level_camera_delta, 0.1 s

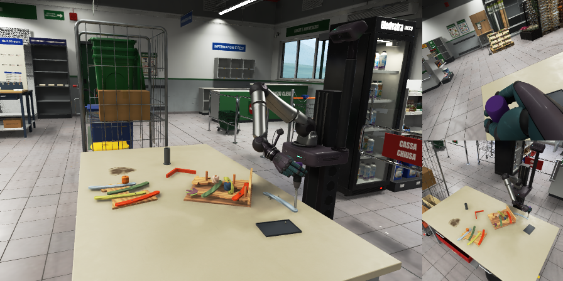R 407 397 1197, 84 52 -16, -14 -7 -99, 1, tips 16 39 123, 24 55 124, 6 55 124, -10 44 56, -22 42 51. Base. Camera 573, 1 22 98, 100 -3 0

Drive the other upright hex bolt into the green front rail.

R500504501500500500499t499506498i499496499m499499499r500499500l501499501 B500500500
